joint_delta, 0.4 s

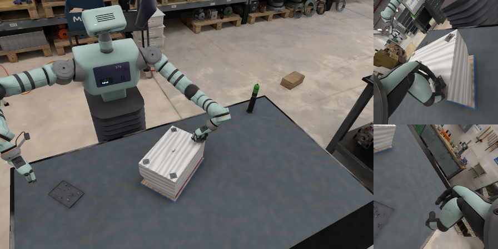R joints 61 91 -56 87 119 -58 5, 541 -444 272, 0 0 -100, 94 34 0, 12, tips 14 23 91, 14 57 91, 6 37 62. L joints 50 40 -6 61 129 -138 -36, 532 316 163, 0 0 -100, 15 99 0, 5, tips 15 -27 90, 15 -52 91, 6 -38 53. Torso joints 266. Base. Camera 1308 -183 1151, -64 34 -69, 43 90 5

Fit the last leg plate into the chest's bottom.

R500500500500500500500501t500501500i500500500m500500500 L493498504510487512504495t501495498i501505498m500500500 B500500500
